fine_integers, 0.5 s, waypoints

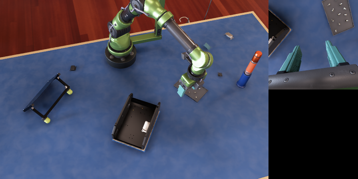R 399 205 165, -12 -4 -99, -32 95 0, 61. Camera 962 -178 1086, -55 15 -82, 26 97 0
39925,20477,16547,4895,-29738,353,6062

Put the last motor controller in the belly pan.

31647,36633,15299,-2682,-28839,-330,6462
